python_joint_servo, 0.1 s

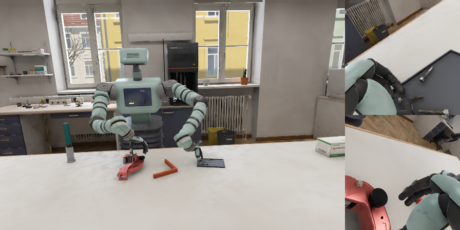R joints 62 10 -31 65 111 -116 -34, 495 30 83, 1 0 -100, -50 87 0, 56, tips 13 5 104, 18 73 105, 3 74 105. L joints 72 51 -88 73 127 -130 -104, 472 377 11, 13 40 -91, 94 -33 0, 2, tips 15 -28 90, 15 -50 92, 5 -36 62. Torso joints 221. Base. Camera 1520 168 515, -97 5 -22, 6 100 -3
right.servo_j([1.084, 0.179, -0.533, 1.141, 1.945, -2.023, -0.598])
right.gripper.move(0.056)
right.move_thumb(0.013, 0.005, 0.104)
right.move_index(0.018, 0.073, 0.105)
right.move_middle(0.003, 0.074, 0.105)
left.servo_j([1.262, 0.888, -1.544, 1.280, 2.211, -2.269, -1.810])
left.gripper.move(0.002)
left.move_thumb(0.015, -0.028, 0.090)
left.move_index(0.015, -0.050, 0.092)
left.move_middle(0.005, -0.036, 0.062)
torso.move(0.221)
base.move(0.000, 0.000, 0.000)

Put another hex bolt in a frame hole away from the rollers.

right.move_thumb(0.013, 0.006, 0.104)
left.servo_j([1.238, 0.873, -1.533, 1.254, 2.171, -2.249, -1.834])
left.move_thumb(0.015, -0.029, 0.090)
